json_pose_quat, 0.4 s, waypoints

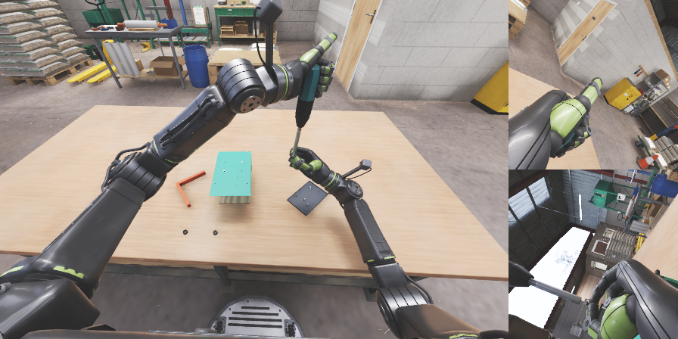R 493 -94 1014, -25 85 46, 96 27 2, 0, tips 18 39 106, 19 51 108, 7 44 67, -10 42 60, -22 41 54. L 491 -169 1234, -7 -99 -13, -100 7 2, 0, tips 65 -96 80, 22 -35 67, 5 -34 71, -11 -34 72, -28 -40 76. Base. Head 2 47. Camera 103 1 1368, 68 2 -73, 3 -100 0
{"right": {"position": [0.493, -0.094, 1.014], "rotation": [0.678, -0.309, -0.419, -0.518], "gripper": 0.000, "thumb": [0.018, 0.039, 0.106], "index": [0.019, 0.051, 0.108], "middle": [0.007, 0.044, 0.067], "ring": [-0.010, 0.042, 0.060], "little": [-0.022, 0.041, 0.054]}, "left": {"position": [0.491, -0.169, 1.234], "rotation": [0.487, 0.517, -0.543, 0.447], "gripper": 0.000, "thumb": [0.065, -0.096, 0.080], "index": [0.022, -0.035, 0.067], "middle": [0.005, -0.034, 0.071], "ring": [-0.011, -0.034, 0.072], "little": [-0.028, -0.040, 0.076]}, "base": [0.000, 0.000, 0.000], "head": [0.034, 0.819]}

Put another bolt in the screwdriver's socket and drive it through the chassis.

{"right": {"thumb": [0.017, 0.041, 0.105], "index": [0.020, 0.049, 0.106]}, "left": {"position": [0.490, -0.169, 1.232], "rotation": [0.485, 0.519, -0.545, 0.445], "index": [0.022, -0.038, 0.062], "middle": [0.005, -0.037, 0.064], "ring": [-0.011, -0.036, 0.068], "little": [-0.028, -0.040, 0.074]}}
